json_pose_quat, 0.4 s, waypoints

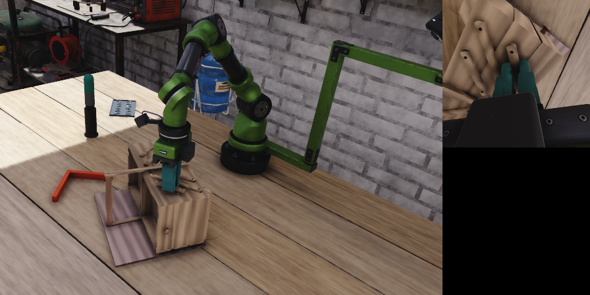R 460 99 173, 0 0 -100, 94 34 0, 11. Camera 1016 626 708, -71 -51 -49, -63 77 12
{"arm": {"position": [0.460, 0.099, 0.173], "rotation": [0.001, -0.576, -0.817, -0.001], "gripper": 0.011}}

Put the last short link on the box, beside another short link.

{"arm": {"position": [0.460, 0.100, 0.168], "gripper": 0.007}}
